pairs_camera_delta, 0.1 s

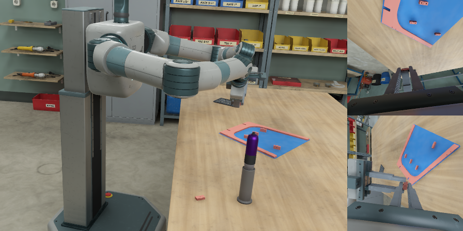R 262 -55 1565, 11 45 88, -20 88 -43, 17. L 266 -61 1580, -21 88 -43, 97 13 -20, 28. Base. Camera 632, 6 -94 -33

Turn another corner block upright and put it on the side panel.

R: position x=+0 y=+0 z=+0 rotation rx=+0.1 ry=+0.1 rz=-0.2 grip=+10 | L: position x=+0 y=+0 z=+0 rotation rx=+0.0 ry=+0.0 rz=+0.1 grip=-28 | base forward=+0 left=+0 turn_left=+0.0
